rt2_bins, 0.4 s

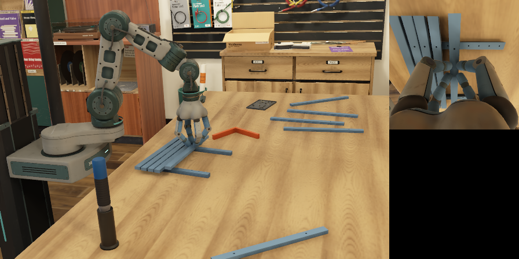R 498 159 816, 0 0 -100, 61 -79 0, 21, tips 0 -20 156, 21 0 156, 0 21 156, -20 0 156. Base. Camera 1007 -1332 1400, -30 90 -32, 95 30 -5

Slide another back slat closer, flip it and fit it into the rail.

0 123 128 127 132 137 128 244 128 128 128 128 128 128 128 128 128 128 128 128 128 128 128
